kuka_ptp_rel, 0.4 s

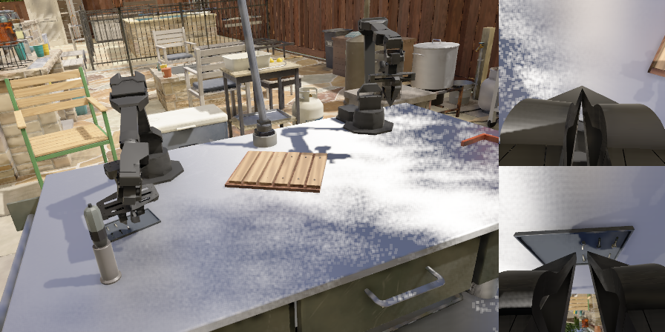R joints -10 34 83 -14 95 -23, 425 -584 41, -54 -14 -83, 26 -97 -1, 13. L joints 24 -15 113 0 77 -1, 328 350 187, 8 -4 -100, -42 -91 0, 0. Camera 1384 -551 574, -86 29 -41, 35 93 -8

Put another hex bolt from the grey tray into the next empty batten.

R: PTP_REL {A1 0.15, A2 1.04, A3 -0.03, A4 -0.76, A5 -0.18, A6 0.53}
